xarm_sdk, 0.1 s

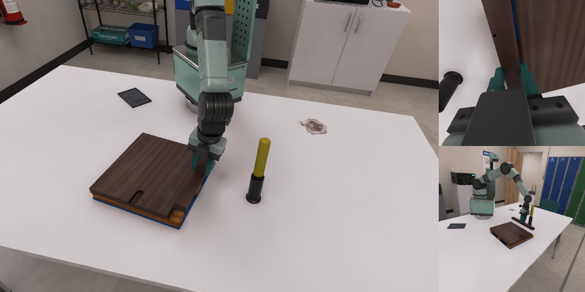R 284 427 98, 9 -11 -99, 58 -80 14, 33. Camera 597 930 684, -45 -62 -65, -83 55 5
arm.set_servo_cartesian([284.3, 427.2, 97.6, 171.9, -0.3, 36.2])
arm.set_gripper_position(298)

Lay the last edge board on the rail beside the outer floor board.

arm.set_servo_cartesian([297.4, 429.9, 77.5, 171.5, -0.2, 36.8])
arm.set_gripper_position(197)
